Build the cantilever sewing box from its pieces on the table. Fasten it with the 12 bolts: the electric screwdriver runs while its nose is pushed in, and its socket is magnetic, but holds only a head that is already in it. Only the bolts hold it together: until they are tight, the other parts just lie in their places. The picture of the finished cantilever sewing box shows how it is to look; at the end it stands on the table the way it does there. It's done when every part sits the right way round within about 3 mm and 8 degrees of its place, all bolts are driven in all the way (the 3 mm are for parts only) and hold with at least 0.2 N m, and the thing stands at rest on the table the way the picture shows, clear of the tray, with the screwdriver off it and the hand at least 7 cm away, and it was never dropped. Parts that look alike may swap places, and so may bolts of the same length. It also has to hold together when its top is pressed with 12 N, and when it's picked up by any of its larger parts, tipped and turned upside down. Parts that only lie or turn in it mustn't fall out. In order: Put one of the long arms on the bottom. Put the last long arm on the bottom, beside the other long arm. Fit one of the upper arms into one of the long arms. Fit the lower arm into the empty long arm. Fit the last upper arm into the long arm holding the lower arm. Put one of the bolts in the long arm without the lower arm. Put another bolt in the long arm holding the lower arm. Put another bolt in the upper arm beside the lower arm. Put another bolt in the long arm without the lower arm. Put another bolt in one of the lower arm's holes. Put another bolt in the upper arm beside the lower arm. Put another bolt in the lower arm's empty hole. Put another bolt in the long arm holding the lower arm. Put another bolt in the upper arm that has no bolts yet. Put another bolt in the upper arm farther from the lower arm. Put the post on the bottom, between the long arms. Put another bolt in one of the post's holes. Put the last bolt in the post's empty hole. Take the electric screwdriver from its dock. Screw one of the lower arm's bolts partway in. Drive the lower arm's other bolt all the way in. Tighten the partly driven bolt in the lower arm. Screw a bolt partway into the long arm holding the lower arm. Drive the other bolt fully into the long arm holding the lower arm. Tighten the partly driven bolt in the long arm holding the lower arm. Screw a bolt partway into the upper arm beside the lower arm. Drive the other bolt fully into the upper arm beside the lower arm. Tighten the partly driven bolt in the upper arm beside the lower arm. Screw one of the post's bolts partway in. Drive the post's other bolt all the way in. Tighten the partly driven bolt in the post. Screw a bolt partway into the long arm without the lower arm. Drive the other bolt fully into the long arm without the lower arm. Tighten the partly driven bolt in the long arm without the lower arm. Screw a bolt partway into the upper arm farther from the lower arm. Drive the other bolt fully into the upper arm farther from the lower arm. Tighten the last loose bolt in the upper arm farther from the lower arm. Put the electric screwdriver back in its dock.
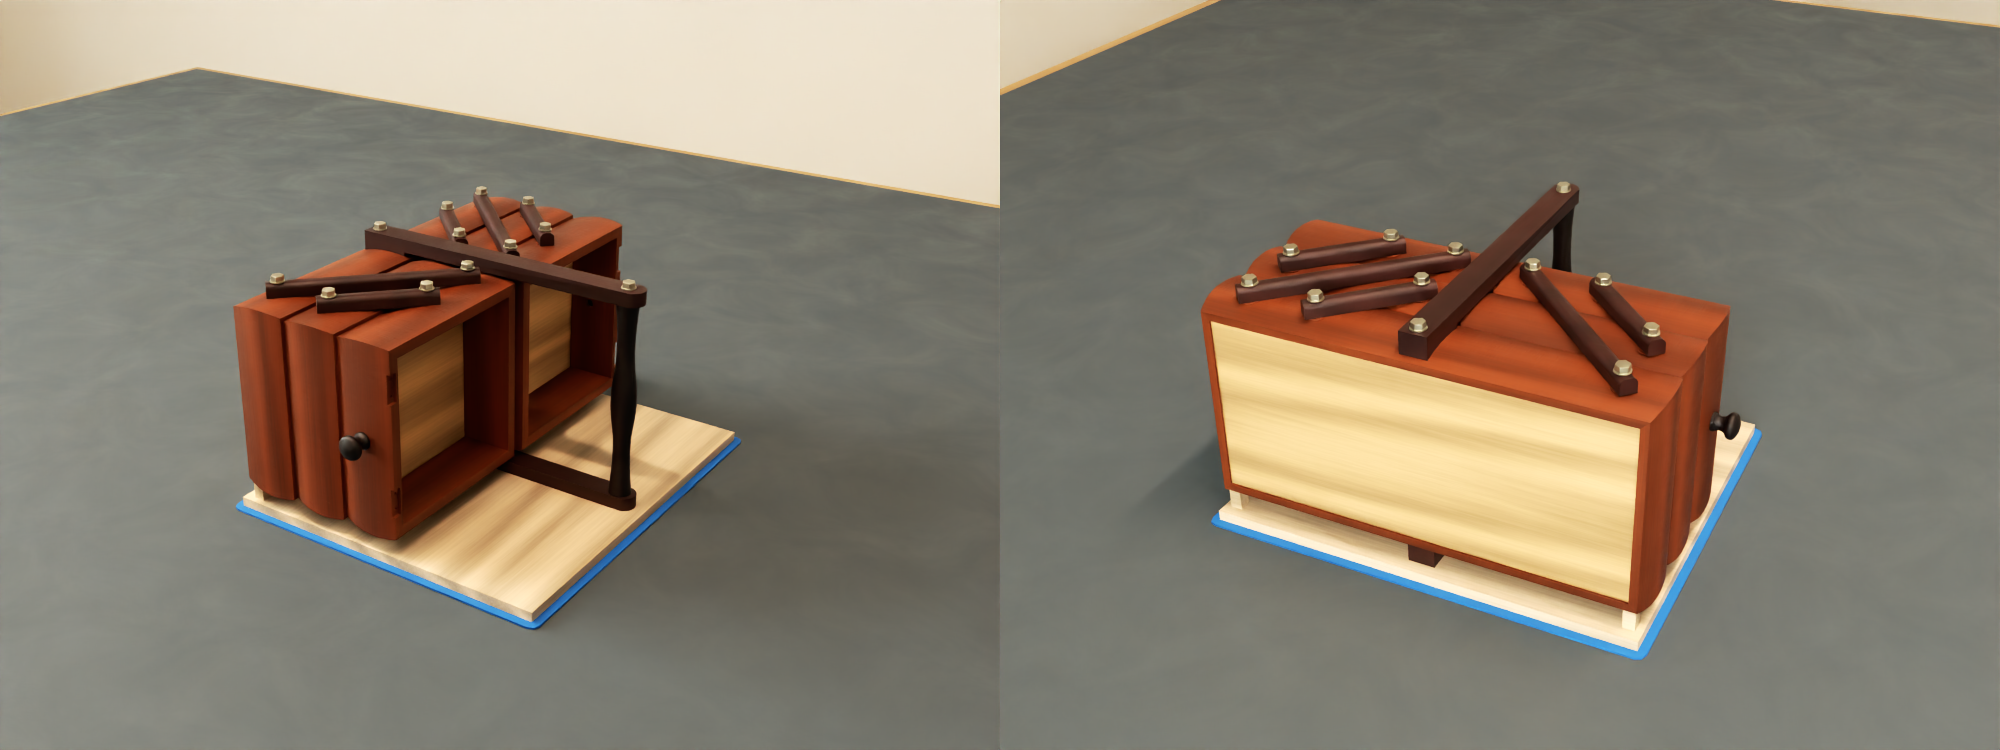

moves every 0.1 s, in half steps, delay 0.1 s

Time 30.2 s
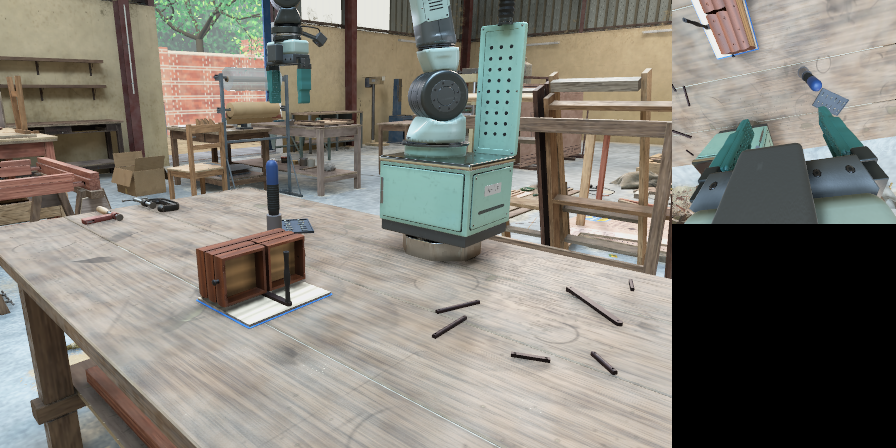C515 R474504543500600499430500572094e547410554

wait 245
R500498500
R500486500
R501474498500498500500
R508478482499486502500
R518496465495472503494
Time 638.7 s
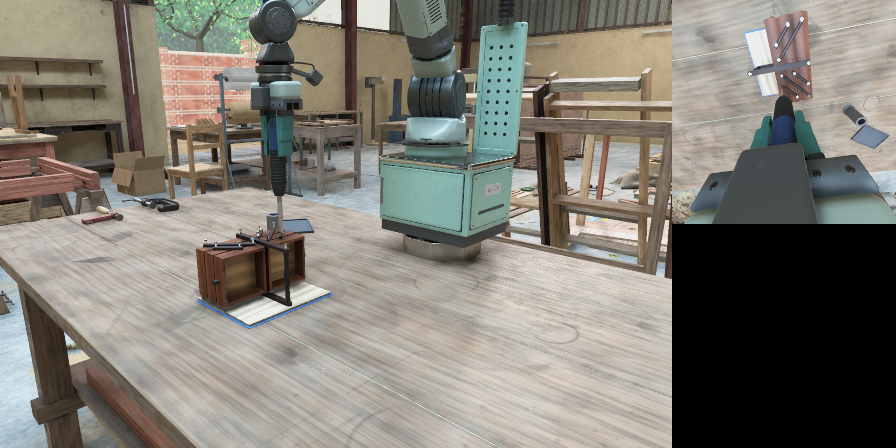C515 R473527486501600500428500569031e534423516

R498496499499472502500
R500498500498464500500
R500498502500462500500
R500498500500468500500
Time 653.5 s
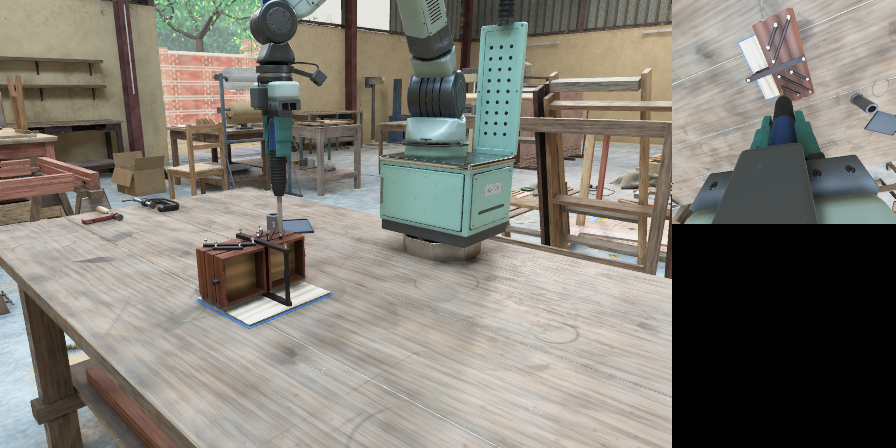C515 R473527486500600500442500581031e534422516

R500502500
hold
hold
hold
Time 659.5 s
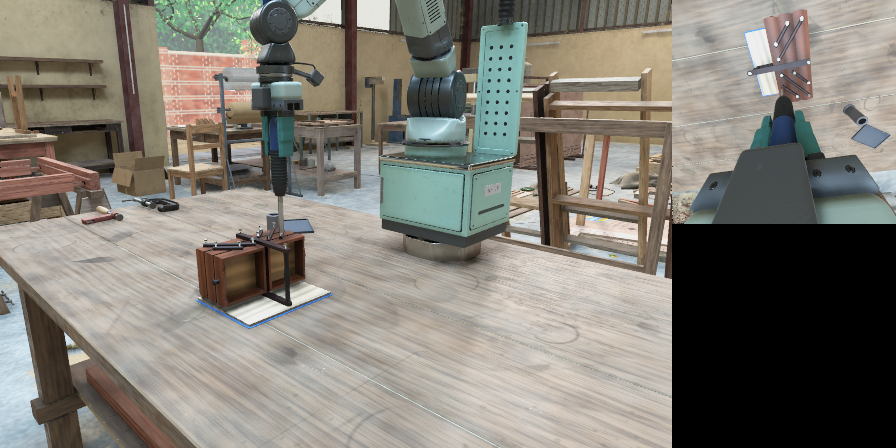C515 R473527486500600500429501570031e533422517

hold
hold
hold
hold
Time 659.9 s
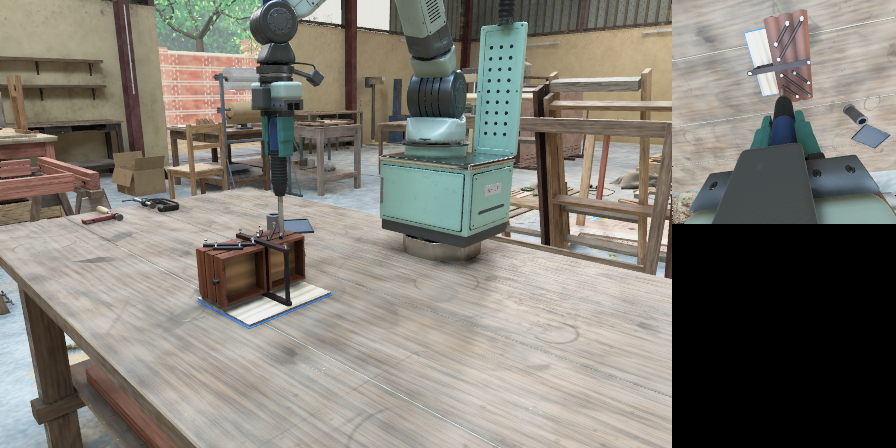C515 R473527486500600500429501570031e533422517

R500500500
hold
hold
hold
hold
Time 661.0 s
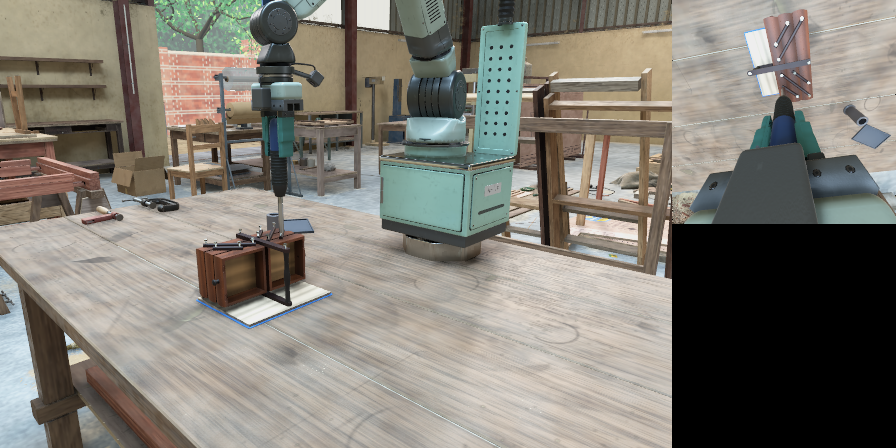C515 R473527486500600500429501570031e533422517

hold
R500496500
R498498500
R498500500
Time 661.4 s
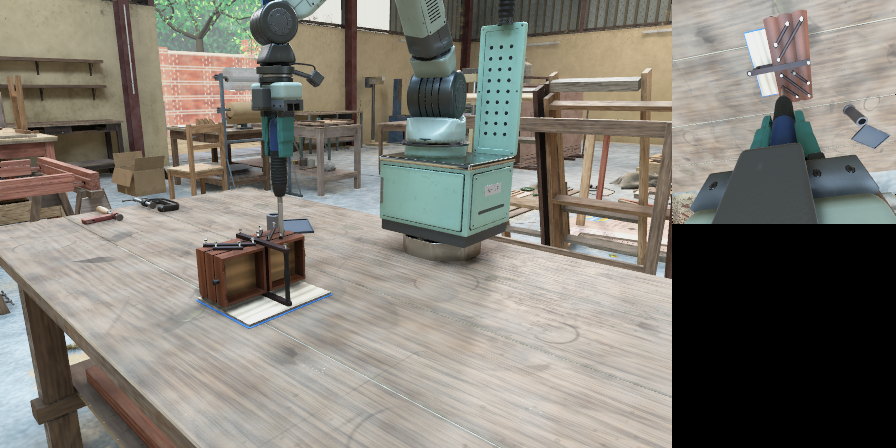C515 R473527487500600500429500570031e533422517

hold
R500500500
hold
hold
hold
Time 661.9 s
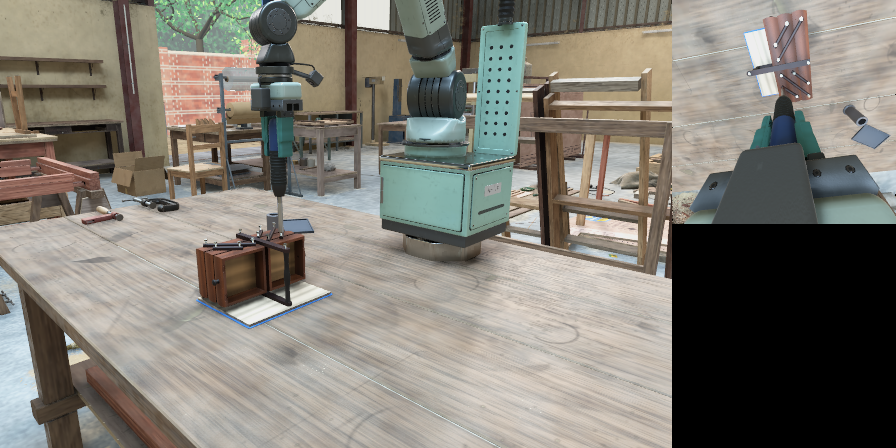C515 R473527487500600500429501570031e533422517

hold
hold
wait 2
R500500502
R499500502
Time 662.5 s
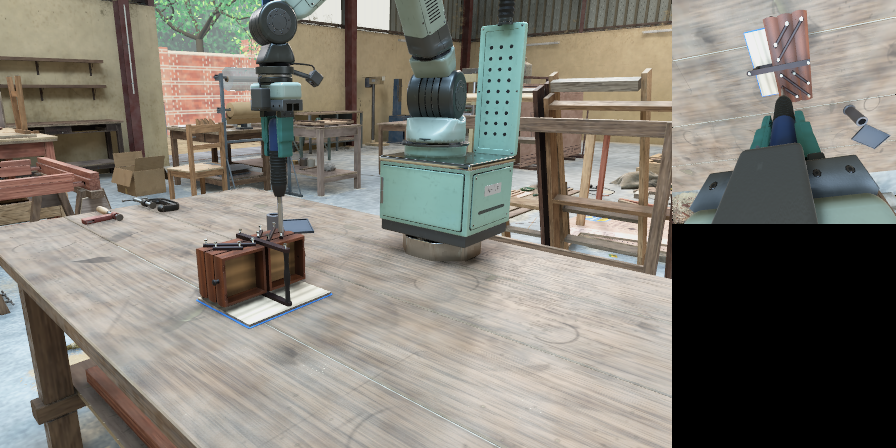C515 R473527487500600500429501570031e533422517

hold
R498500499
hold
R499500496
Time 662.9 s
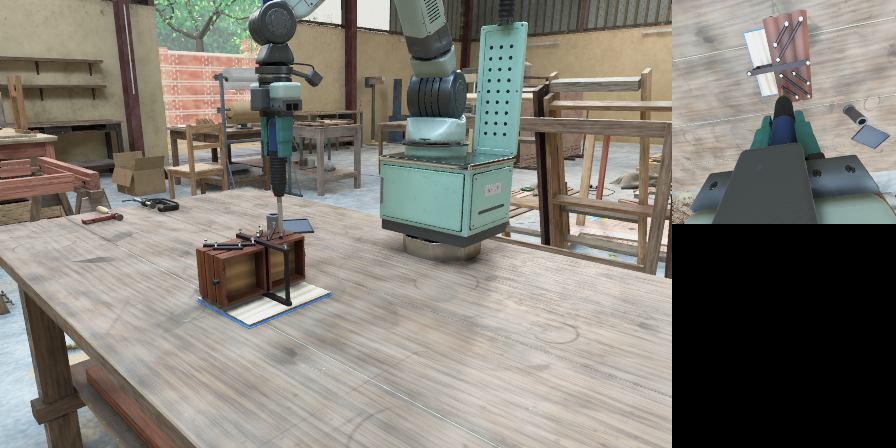C515 R473527487501600500429501570031e533422517

hold
R502500500
R504500501
hold
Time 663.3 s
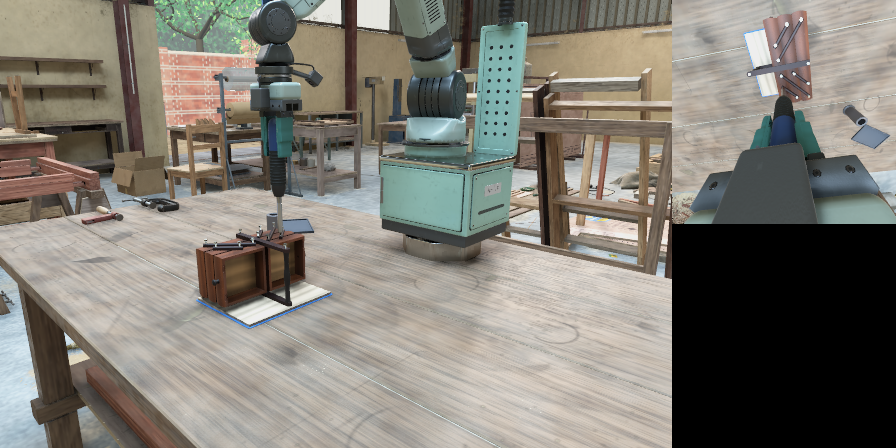C515 R473527486500600500429500570031e533422517

R502500501500500500500
R500500502
R499500504
R497500503
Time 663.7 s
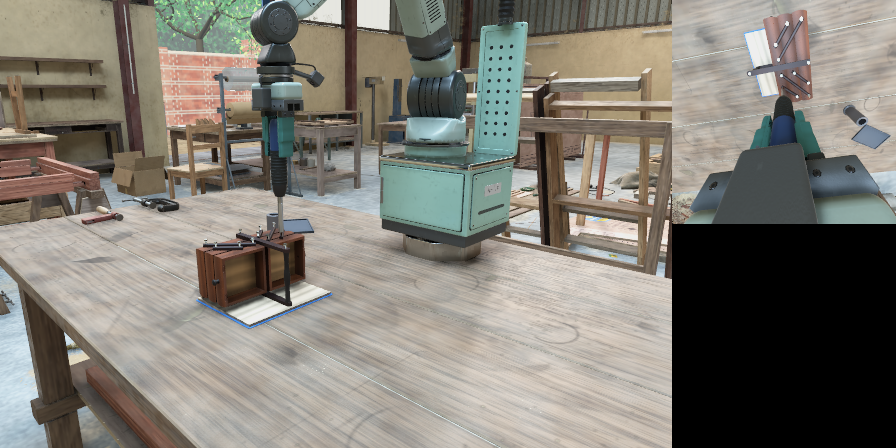C515 R473527487500600499429500570031e533422517

R498500499
hold
hold
hold
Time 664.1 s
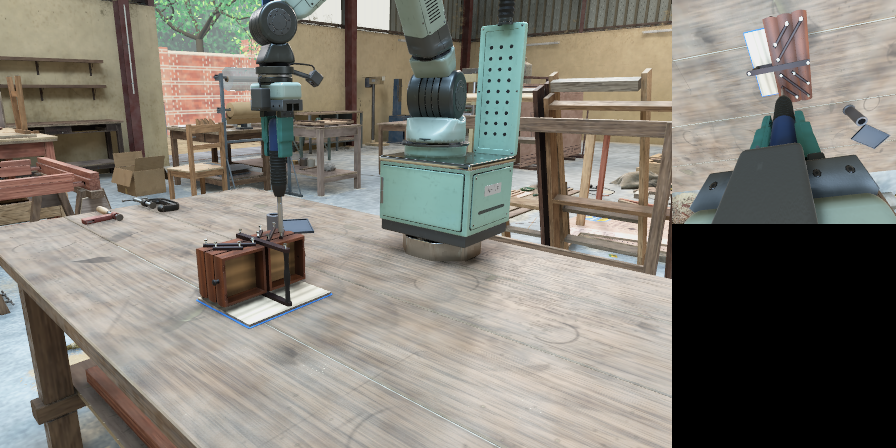C515 R473527487500600500429500570031e533422517

hold
hold
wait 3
R498500499
hold
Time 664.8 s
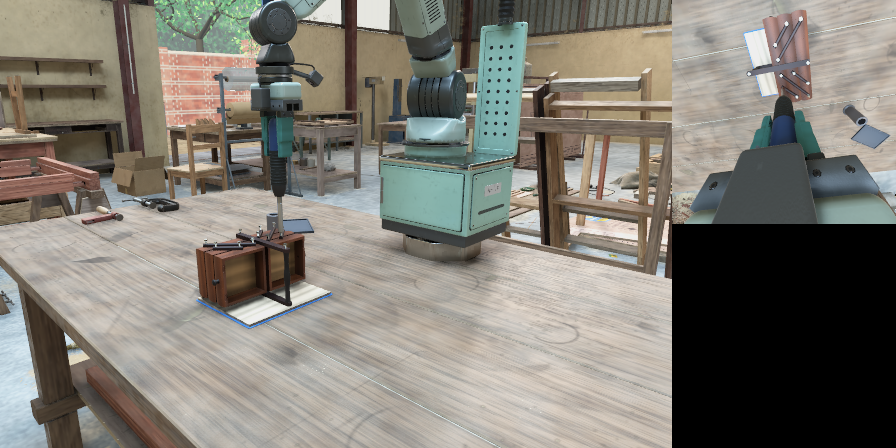C515 R473527487500600500429500570031e533422517

R500500498
R501498498
R504498499
hold
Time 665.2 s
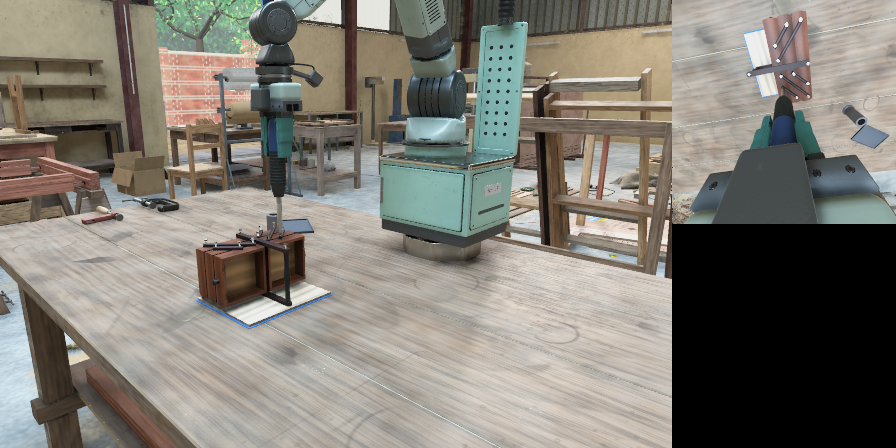C515 R473527486500600500429500570031e533422517

R502498501
R501498504
R499498502
R497498503
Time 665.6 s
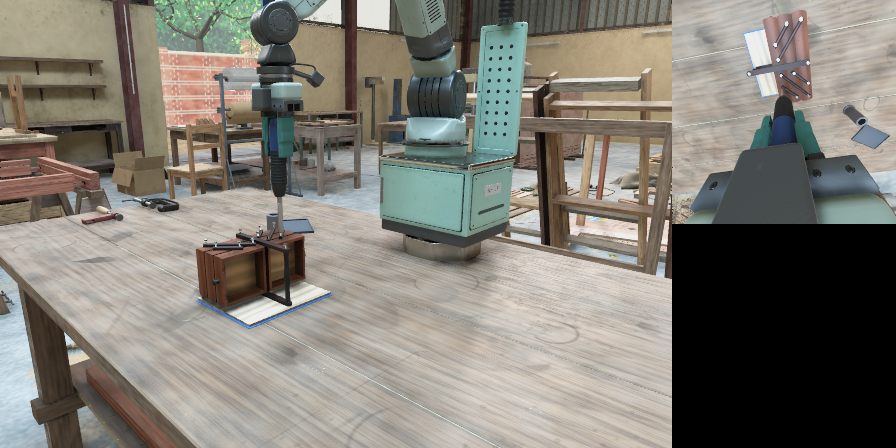C515 R473527487500600499429500570031e533422517

R496498501
R498498499
hold
R500498498
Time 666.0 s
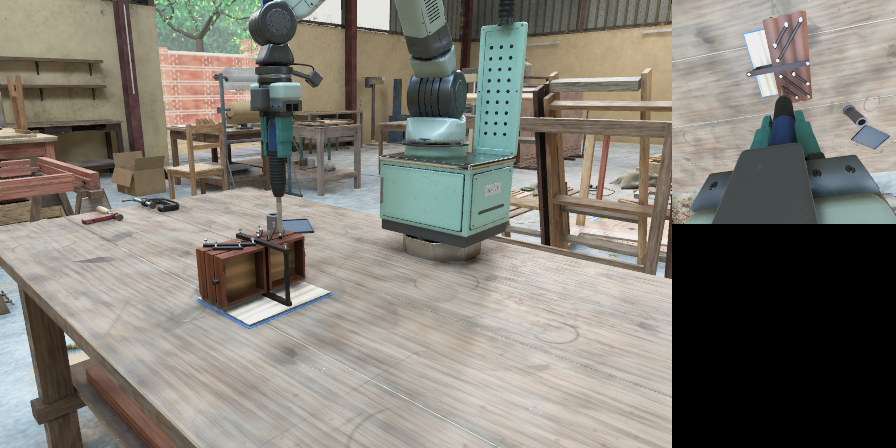C515 R473527487500600499429501570031e533422517

hold
R502500500
hold
hold
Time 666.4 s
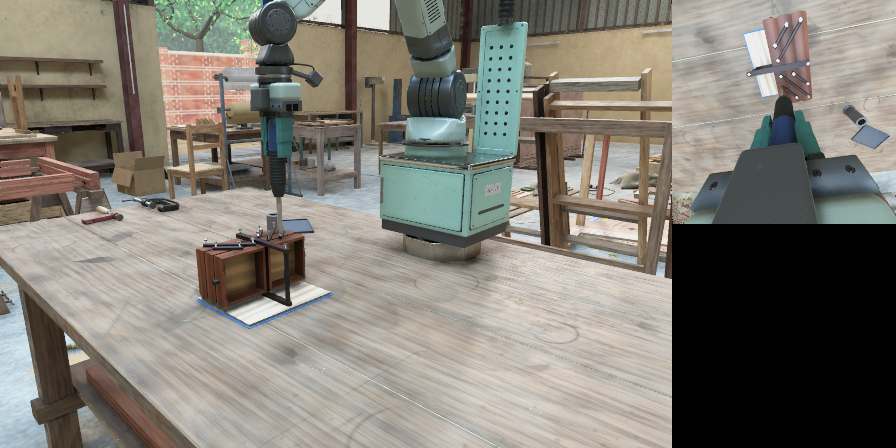C515 R473527487500600500429500570031e533422517

hold
hold
hold
hold
hold
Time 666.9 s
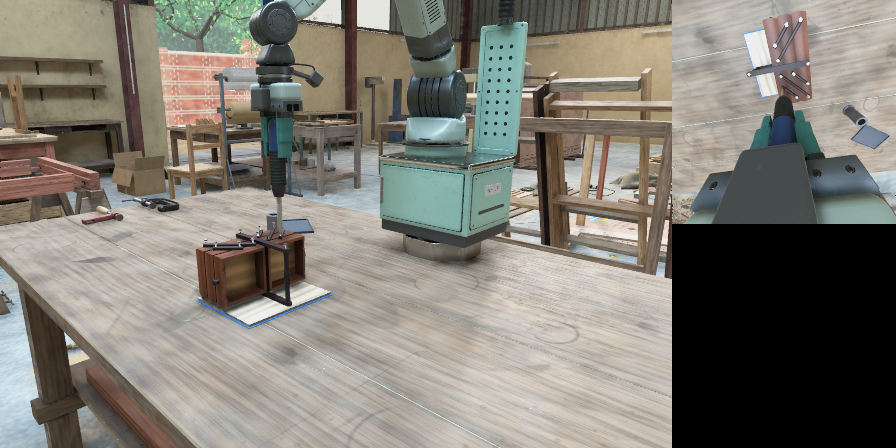C515 R473527487500600500429500570031e533422517

hold
R502504501
R502506501
R502508500
R500508500
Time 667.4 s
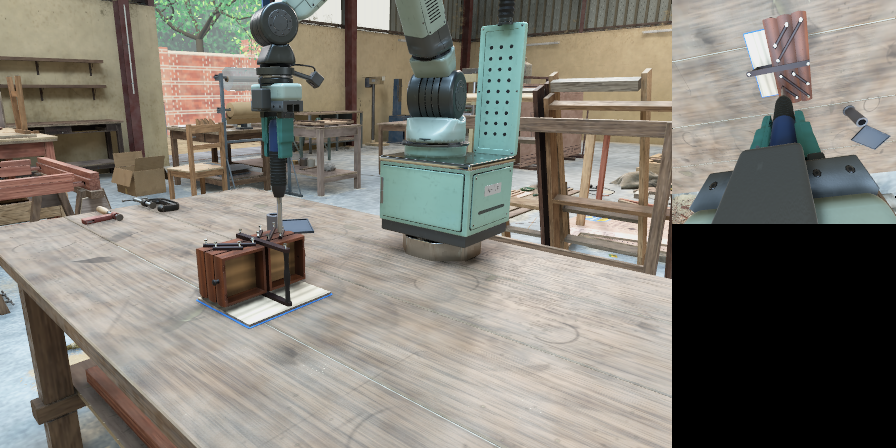C515 R473527487500600499429500570031e533422517

R500508500
hold
hold
hold
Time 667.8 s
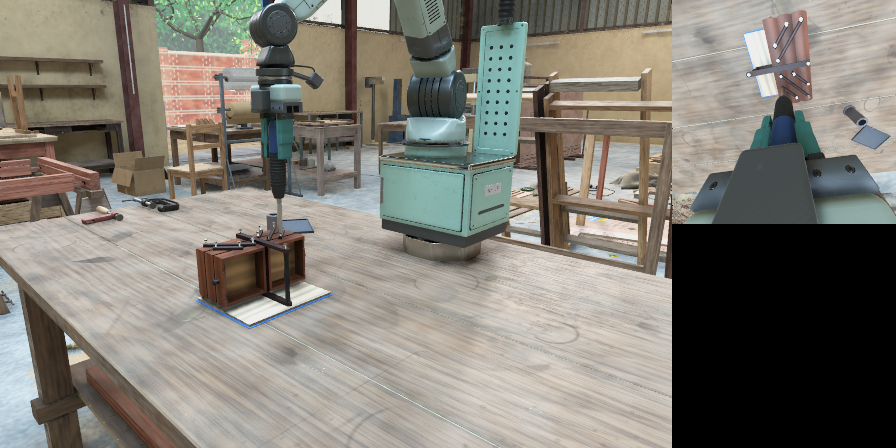C515 R473528487500600500429500570031e533423517

hold
hold
hold
hold
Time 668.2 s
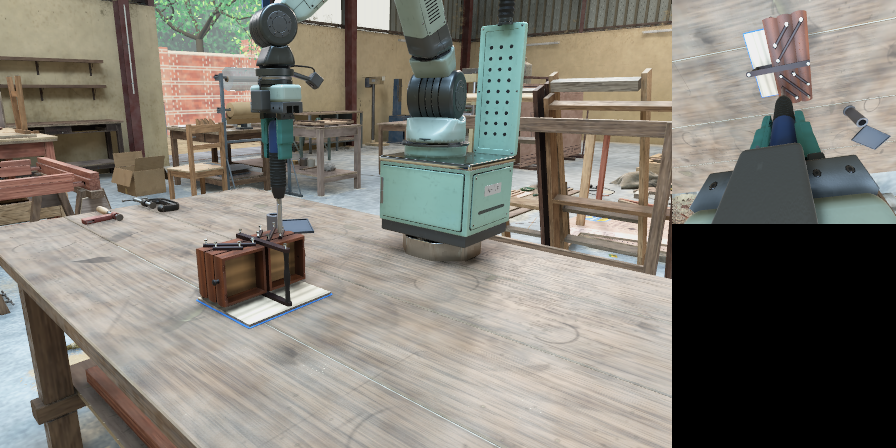C515 R473528487500600500429500570031e533423517

hold
hold
hold
hold
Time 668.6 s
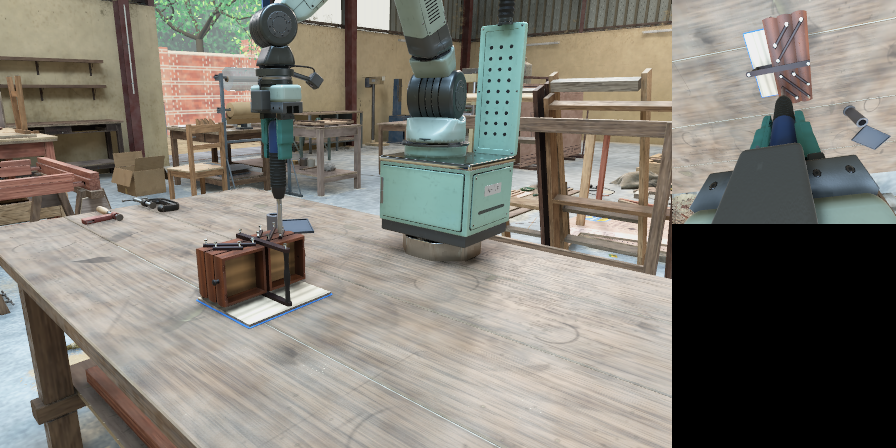C515 R473528487500600500429500570031e533423517

hold
hold
hold
R502502501
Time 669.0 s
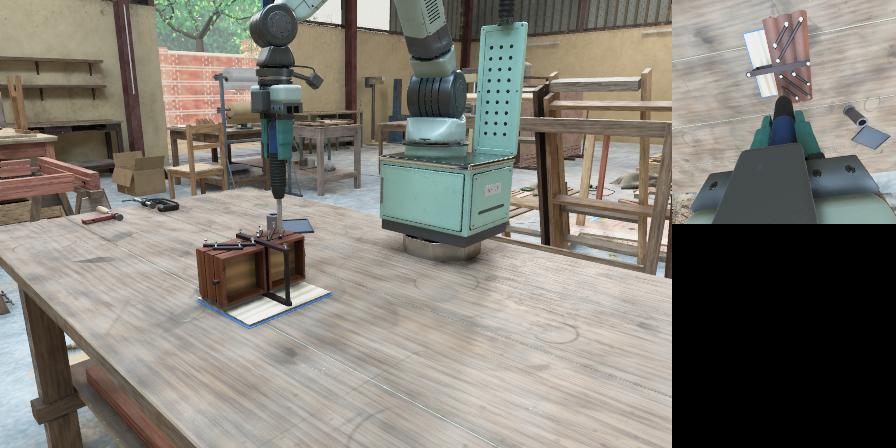C515 R473528487500600500429500570031e533423517

R502498501
hold
hold
hold
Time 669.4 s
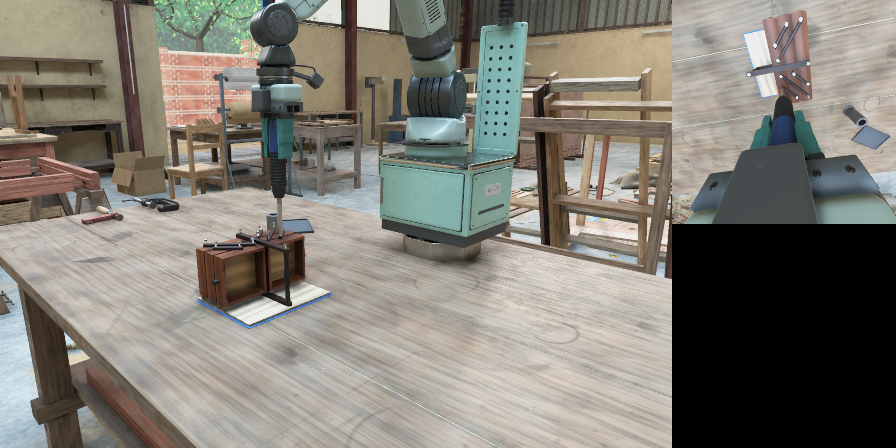C515 R473528487499600499429500570031e533422517

hold
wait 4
R500502500
R500504500
R500506500
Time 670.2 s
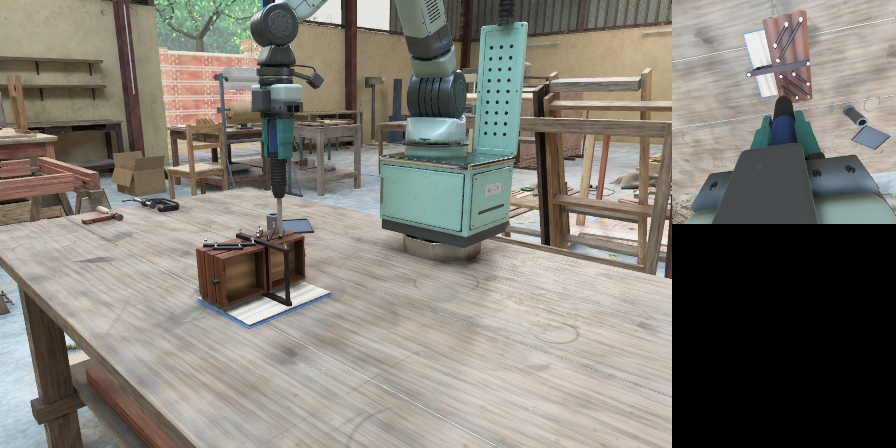C515 R473528487500600499429500570031e533422517

R502508500
R502508500
hold
R500506502
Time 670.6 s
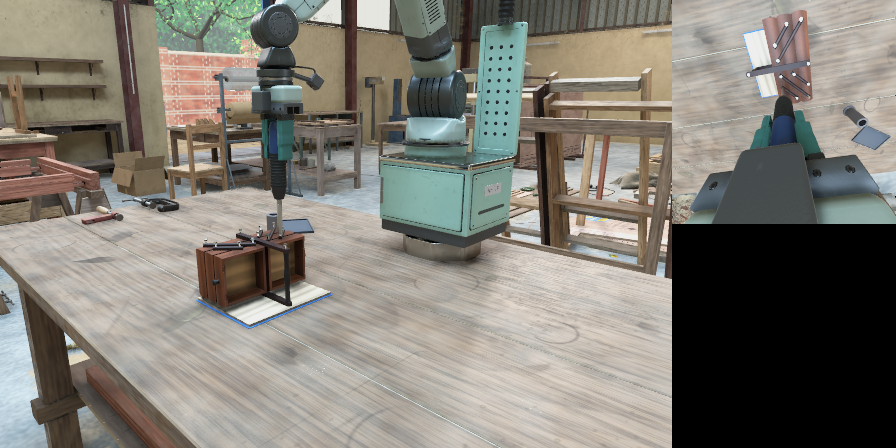C515 R473528487499600500429500570031e533423517

hold
hold
R502506500
hold
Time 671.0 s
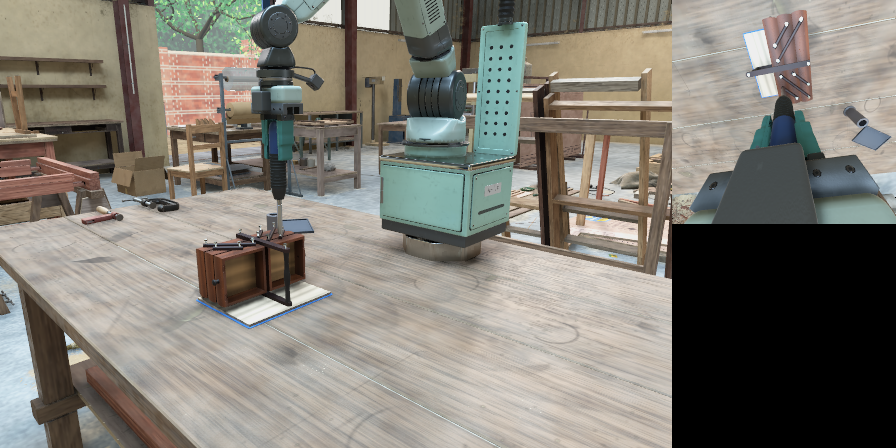C515 R473528487500600499429500570031e533423517

hold
hold
hold
hold
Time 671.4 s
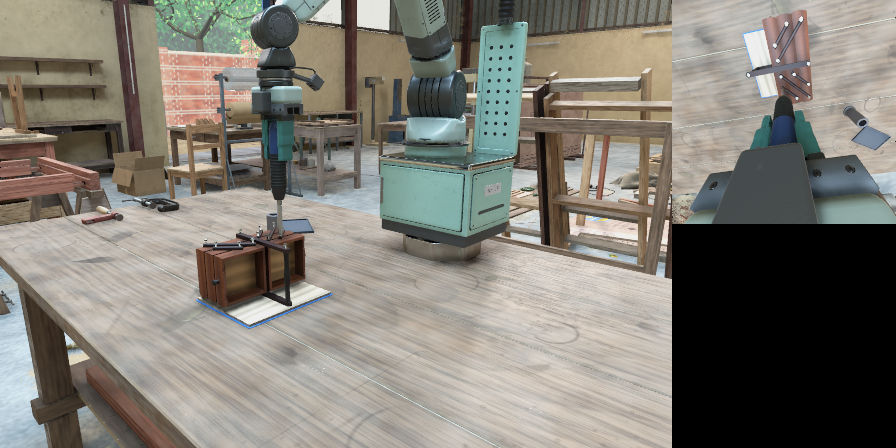C515 R473529487499600499429500570031e533423517

R500506500
hold
hold
R502506501
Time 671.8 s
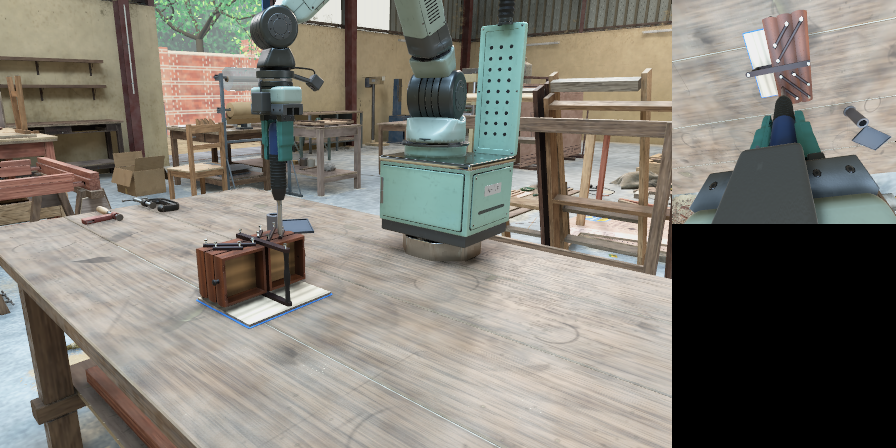C515 R473529487500600500429500570031e532423516

hold
hold
R500506500
hold
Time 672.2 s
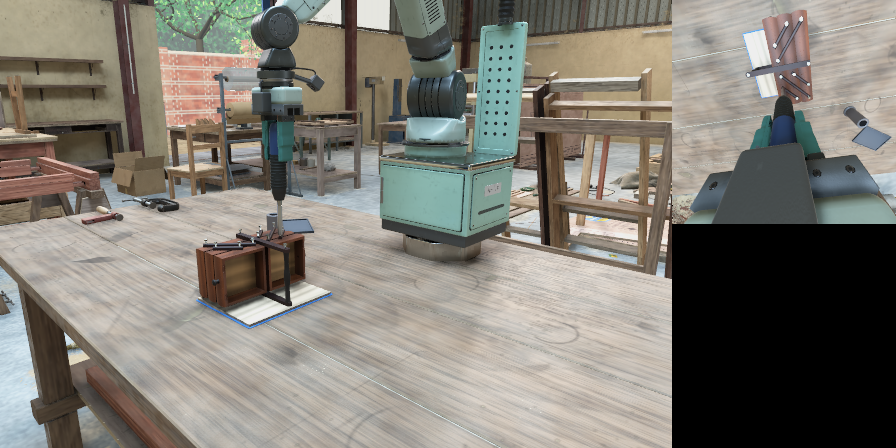C515 R473529487499600499429500570031e533423517

hold
hold
hold
hold
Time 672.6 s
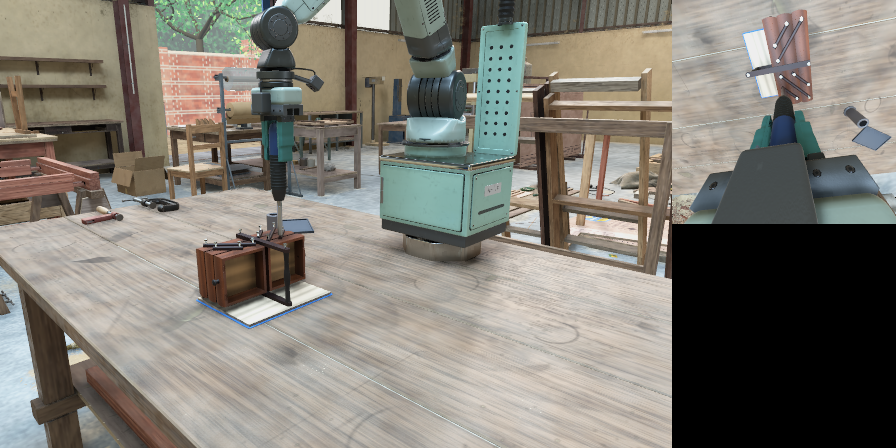C515 R473529487500600499429500570031e532423516

hold
R502506500
hold
hold
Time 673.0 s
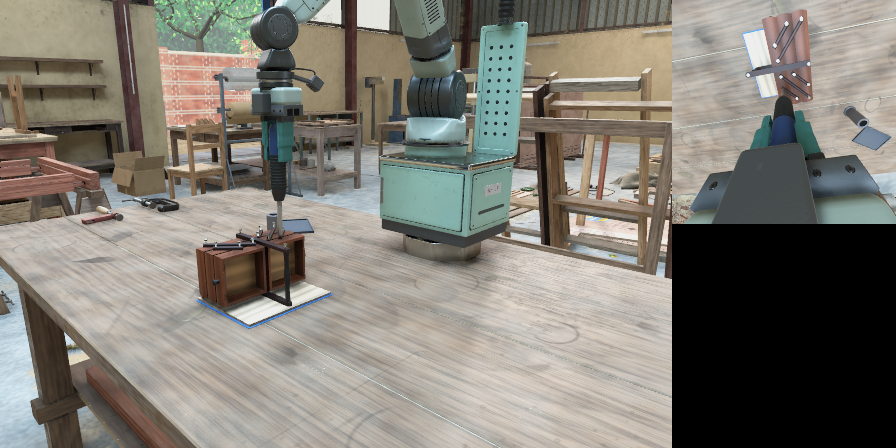C515 R473529487499600500429500570031e532423516

R500506502
hold
hold
hold
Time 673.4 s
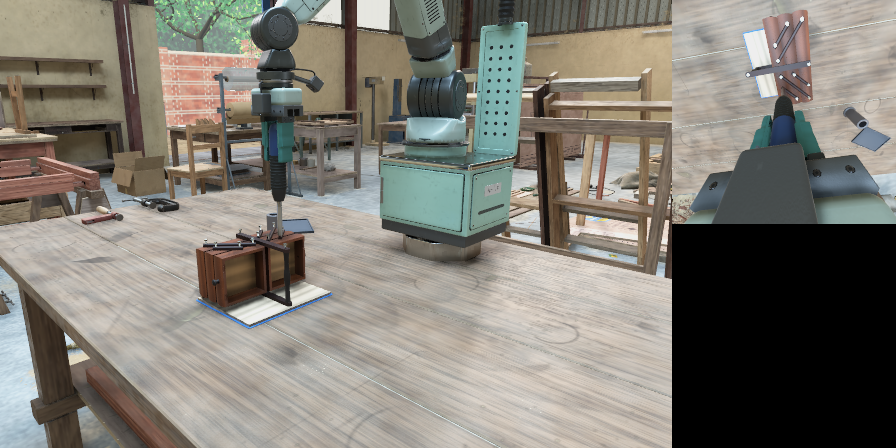C515 R473529487499600499428500570031e532423516

hold
R500500500
R500496500
R500496500
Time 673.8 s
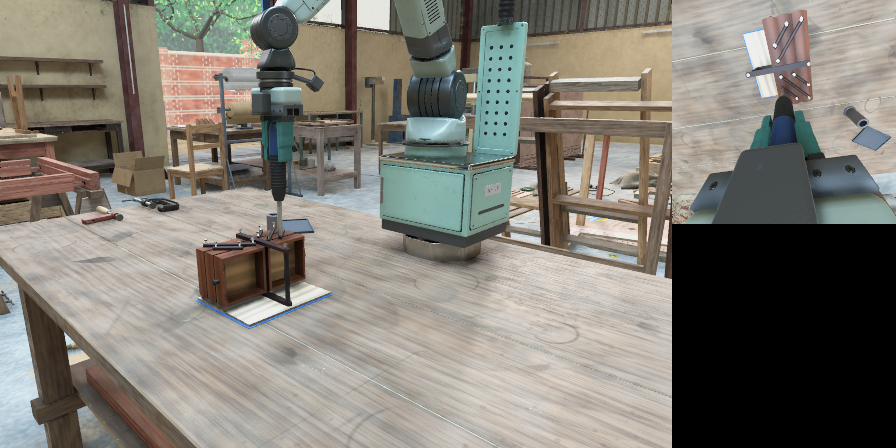C515 R473529487500600499429500570031e532423516

hold
hold
hold
hold
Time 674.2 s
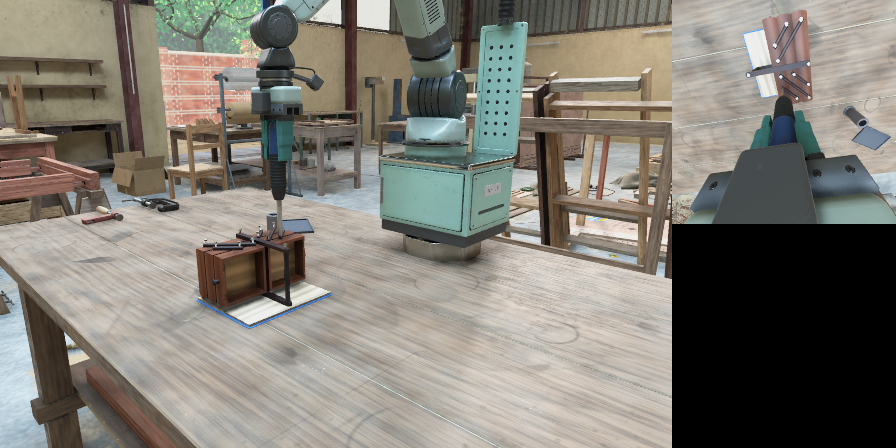C515 R473529487500600499429500570031e533423517

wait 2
R502498501
R502494501
R500492500
R500490500
